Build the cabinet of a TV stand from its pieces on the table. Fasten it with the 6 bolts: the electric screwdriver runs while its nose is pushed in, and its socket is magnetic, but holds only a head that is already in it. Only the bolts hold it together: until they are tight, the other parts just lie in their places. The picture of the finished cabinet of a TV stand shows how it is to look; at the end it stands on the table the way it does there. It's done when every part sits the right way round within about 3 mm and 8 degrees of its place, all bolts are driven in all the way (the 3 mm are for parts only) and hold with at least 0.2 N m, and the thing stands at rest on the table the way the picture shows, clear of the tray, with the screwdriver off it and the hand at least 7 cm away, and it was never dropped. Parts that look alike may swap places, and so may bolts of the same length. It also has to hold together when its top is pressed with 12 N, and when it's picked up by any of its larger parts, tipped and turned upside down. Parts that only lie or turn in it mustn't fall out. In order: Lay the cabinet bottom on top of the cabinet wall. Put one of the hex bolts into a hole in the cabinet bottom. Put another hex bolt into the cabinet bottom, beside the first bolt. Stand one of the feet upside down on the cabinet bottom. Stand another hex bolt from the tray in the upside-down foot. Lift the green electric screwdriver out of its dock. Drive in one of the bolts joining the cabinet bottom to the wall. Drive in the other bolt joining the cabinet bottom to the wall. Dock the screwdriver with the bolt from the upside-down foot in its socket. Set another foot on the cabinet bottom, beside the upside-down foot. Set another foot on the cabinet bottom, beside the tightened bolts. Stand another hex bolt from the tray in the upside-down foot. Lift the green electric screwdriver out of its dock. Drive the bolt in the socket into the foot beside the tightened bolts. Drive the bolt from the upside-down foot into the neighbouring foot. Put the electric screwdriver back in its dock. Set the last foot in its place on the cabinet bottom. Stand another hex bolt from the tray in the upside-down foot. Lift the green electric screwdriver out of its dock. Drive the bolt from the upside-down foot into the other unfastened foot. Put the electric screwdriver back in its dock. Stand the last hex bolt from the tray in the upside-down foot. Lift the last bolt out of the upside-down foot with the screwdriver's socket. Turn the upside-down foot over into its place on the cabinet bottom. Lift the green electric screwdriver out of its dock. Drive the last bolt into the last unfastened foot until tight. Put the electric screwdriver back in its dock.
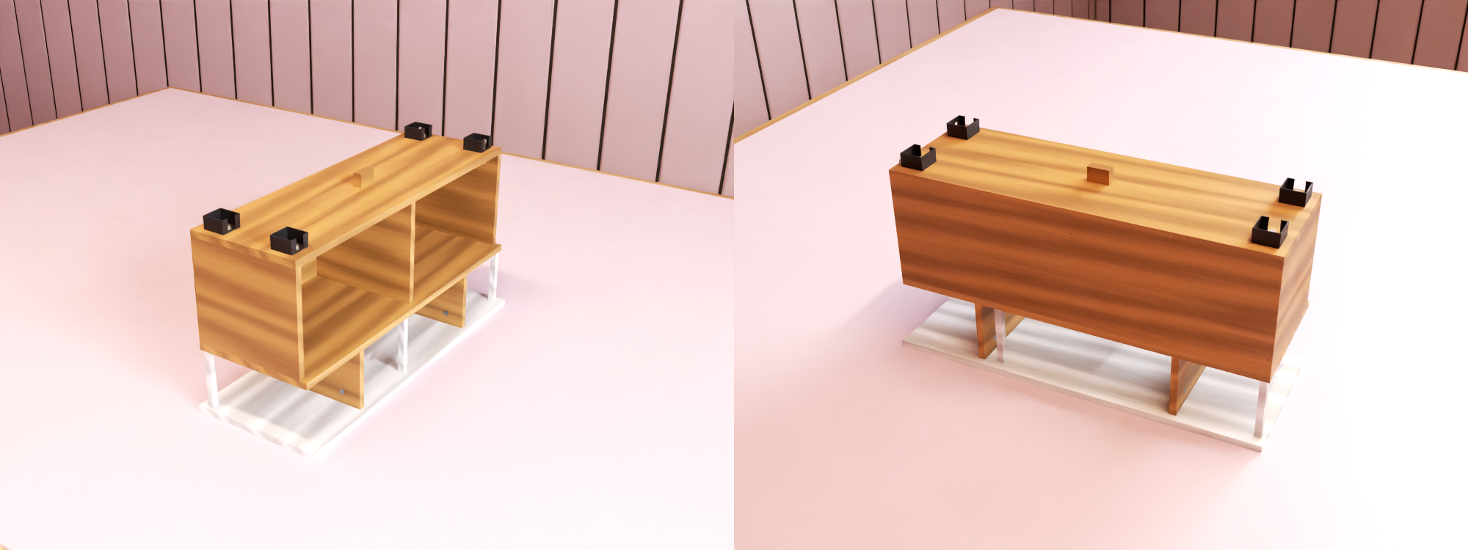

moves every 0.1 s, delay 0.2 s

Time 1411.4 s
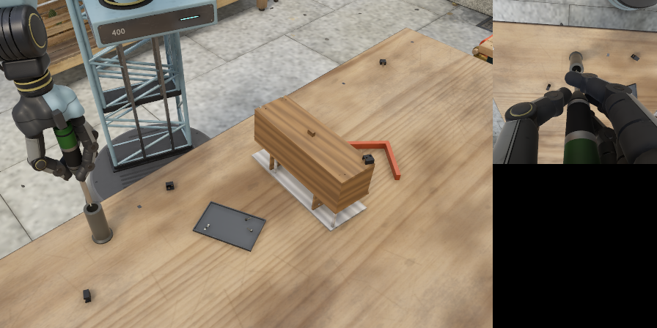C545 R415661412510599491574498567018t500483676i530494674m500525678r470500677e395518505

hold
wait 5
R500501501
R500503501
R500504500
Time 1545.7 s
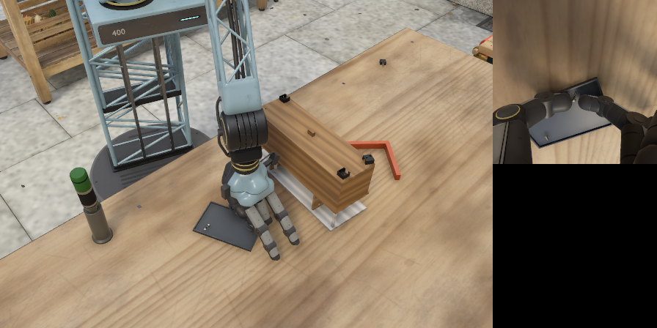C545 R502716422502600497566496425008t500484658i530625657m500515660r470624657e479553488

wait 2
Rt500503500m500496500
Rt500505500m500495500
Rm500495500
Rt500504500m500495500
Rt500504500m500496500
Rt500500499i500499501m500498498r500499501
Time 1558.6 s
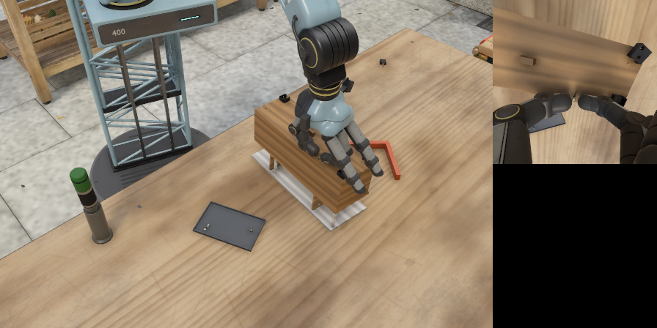C545 R541675433511599506572496430007t500484657i530625657m500514661r470623659e482538506

R496499497519503480500
R496500497519503479500e463517456
R496501497520503478500
R497501497520504478500
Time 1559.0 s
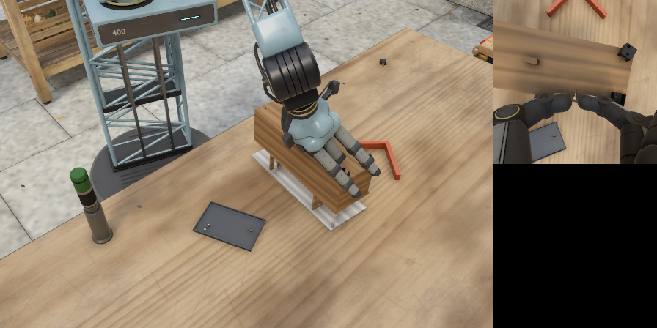C545 R541675433532591525569495427007t500484657i530625657m500514661r470623659e472541495

R496501496520504479500
R497501497519503480500
R498501498517503481500
R498501499515502484500
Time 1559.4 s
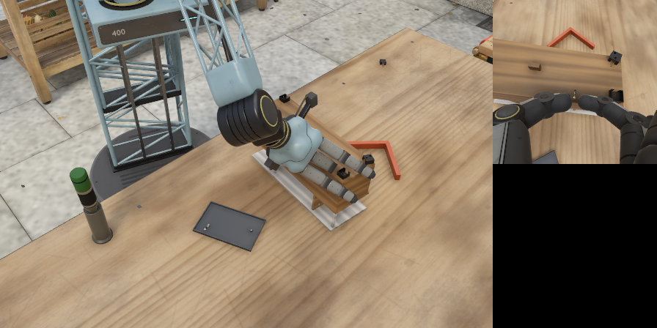C545 R540674432560566546563496423007t500484657i530625657m500514661r470623659e455554475

R498501499512502488500e486525479
R499502500508501492500
R500502500504501495500
hold
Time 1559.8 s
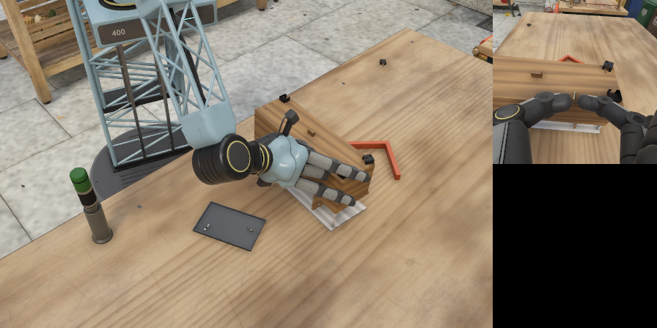C545 R539674432571546554561498421007t500484657i530625657m500514661r470623659e449562467

hold
hold
hold
hold
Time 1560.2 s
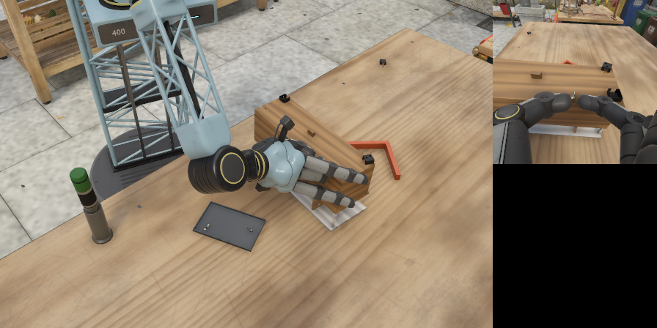C545 R539675432573541554560498420007t500484657i530625657m500514661r470623659e448564465

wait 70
R500500501
R502501502
R504502503
R503502503
hold
R500500500
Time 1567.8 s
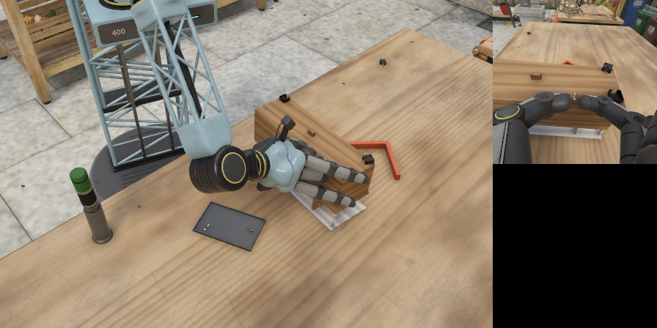C545 R541675433573541555560498420007t500484657i530625657m500514661r470623659e449565465

hold
hold
hold
hold
hold
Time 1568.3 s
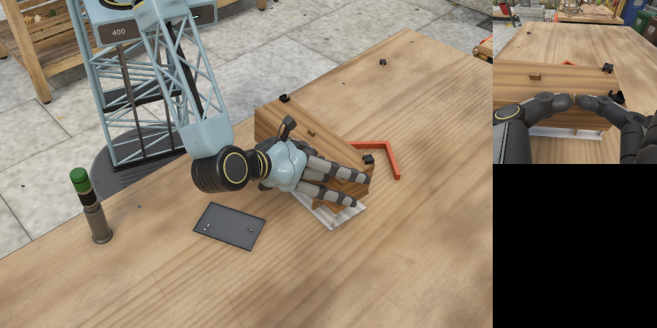C545 R541675433573541554560498420007t500484657i530625657m500514661r470623659e449565465

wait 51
Rt500502501m500497500r500502498
Rt500505501m500494500
Rt500505500
Rt500505500m500494500
Rt500504500
Rt500500499i500498502m500497498r500502498
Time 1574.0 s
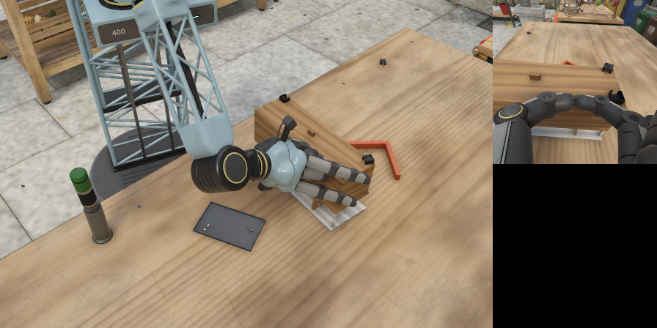C545 R541675433573541554560498420000t500487658i530625657m500509661r470622660e449565465

Rt500501498i500494505m500497497r500499500
Rt500502498i500493506m500495497r500499501
Ri500494505m500496498r500499500
R500498500i500495504r500501499
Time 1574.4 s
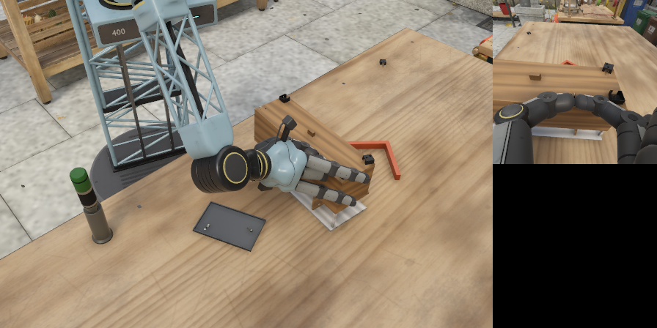C545 R541675433573541554560498420000t500487658i530620661m500509661r470618663e449565465

R499496500i500496503
R499494500r500496503
R499495500
R500497501i500499501
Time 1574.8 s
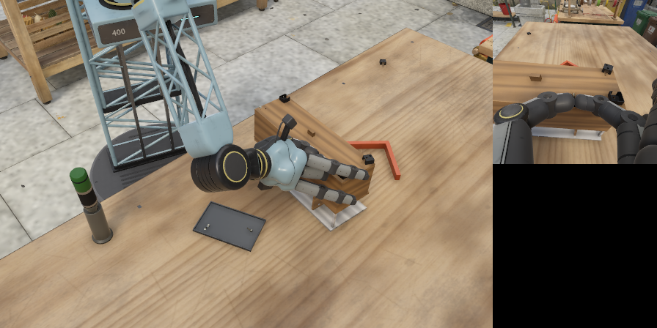C545 R540674433573541554560498420000t500487658i530615665m500509661r470618662e448564466

hold
hold
hold
hold
hold
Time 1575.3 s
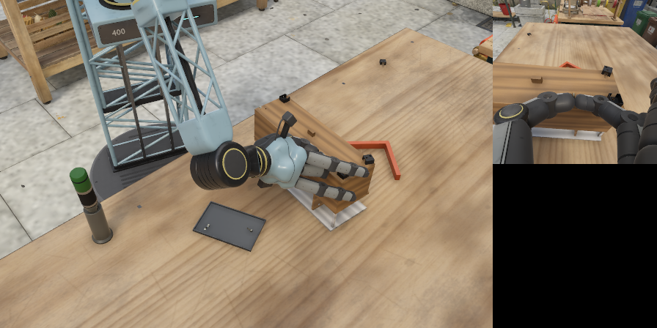C545 R540673433573541554560498420000t500487658i530614665m500509661r470615665e448563466

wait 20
Rt500502499
hold
hold
hold
hold
hold
hold
hold
hold
hold
hold
hold
hold
R500499499t500503499m500495497r500499501
R499495497i500499501m500494497r500497502
R499490496i500498501r500496503
R504487496498501504500
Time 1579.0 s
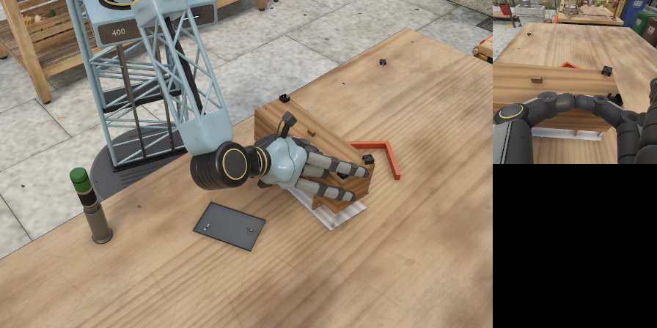C545 R540673433573541555560498420000t500487658i530614666m500509661r470614666e448563466

R511487497495502509500r500496502
R516488499492503513500i500496502
R515492501490503516500i500495503r500498501
R513494501489503517500i500495503r500498501
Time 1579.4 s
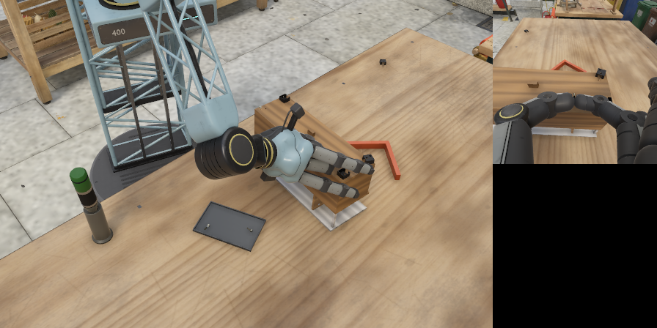C545 R543668431571549551559500419000t500487659i530612667m500508661r470609669e450559469

R512495501489503518500
R513495501489504518500
R513495502489504518500e532481536
R513496503489503518500
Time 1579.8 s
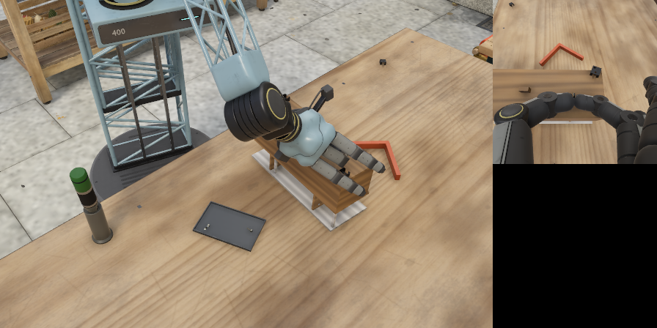C545 R549667431557573538554502416000t500487659i530607670m500508661r470607670e463546484

R514496502489503518500
R514497502489503518500
R514498502489503517500
R514498503489503517500
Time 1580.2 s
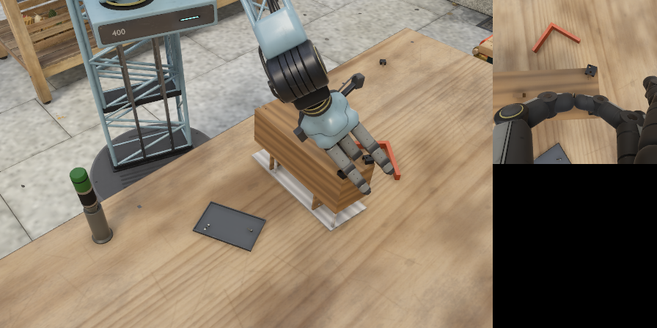C545 R553666431541588526550503413000t500487659i530607670m500508661r470607670e472542494

R513498502488504518500
R515498502488504518500
R516498502489503518500
R515498501489503518500
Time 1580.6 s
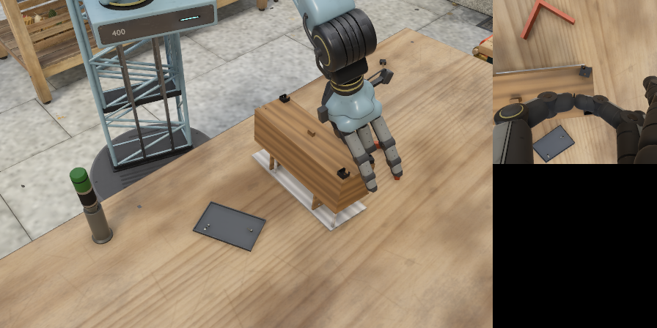C545 R559665432516598509544501410000t500487659i530607670m500508661r470607670e489542510

R514499502489503519500
R515501503489503518500
R516503502490503517500e538532523
R513506501493502512500
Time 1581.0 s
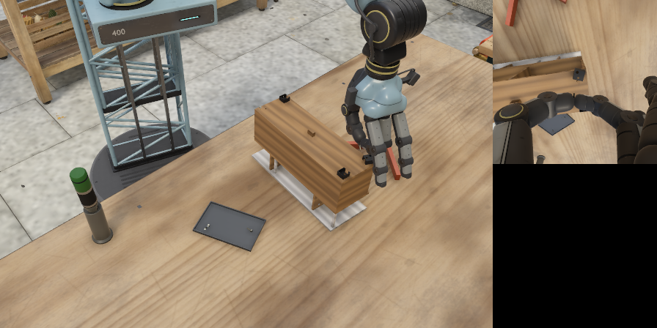C545 R563664432495600496540499409000t500487659i530607670m500508661r470607670e500548518

R509508501496501507500
R503512499498500503500
R500514499
R499511500
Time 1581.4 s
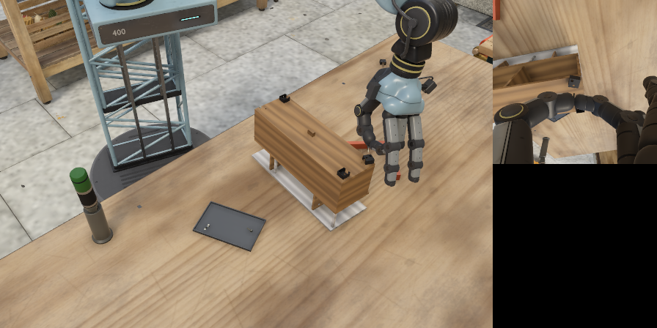C545 R568666432481597488538496408000t500487659i530607670m500508661r470607670e512558524

hold
hold
R500499500
hold
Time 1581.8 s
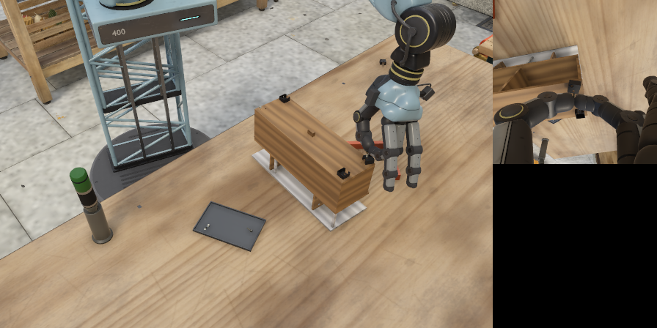C545 R568670432480597488539496408000t500487659i530607670m500508661r470607670e513560524

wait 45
R500500501
R501501501
R501501501
R500502501
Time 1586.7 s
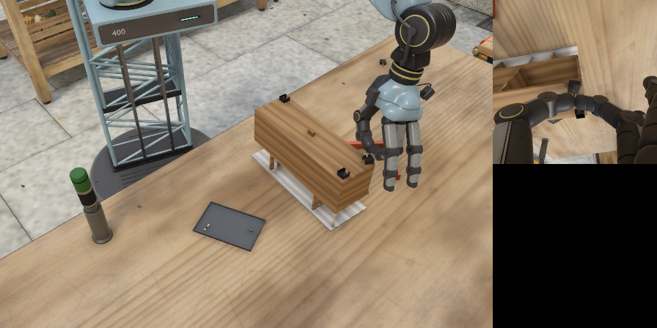C545 R568670432480597488539496408000t500487659i530607670m500508661r470607670e513560524

R500502500
R500503500
R500503500
hold
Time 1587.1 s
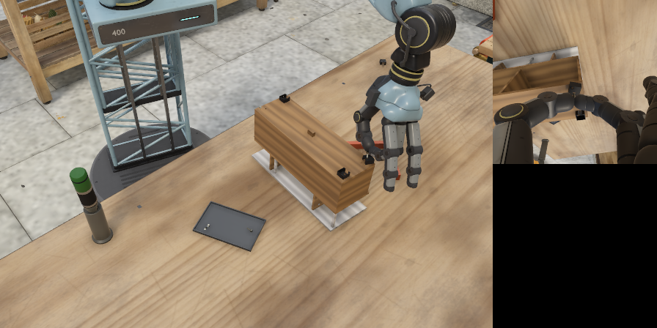C545 R568671432480597488539496408000t500487659i530607670m500508661r470607670e513561524

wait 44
R500501499
R499502499
R499503499
R500503500
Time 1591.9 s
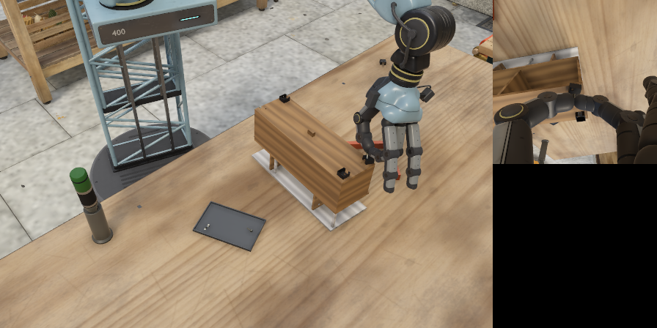C545 R568671432480597488539496408000t500487659i530607670m500508661r470607670e514561523

R500503500
R500503500
R500502499
R500502499
